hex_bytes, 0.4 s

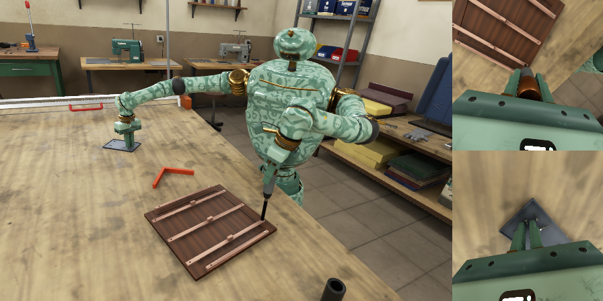R -412 583 1143, 0 100 0, -65 0 -76, 10. L 162 415 670, -19 97 13, 55 -1 83, 30. Base. Camera 598, 4 45 89, 100 -8 0

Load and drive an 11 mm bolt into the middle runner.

800800800800800800E9080981F7FE800800800FF3800800800
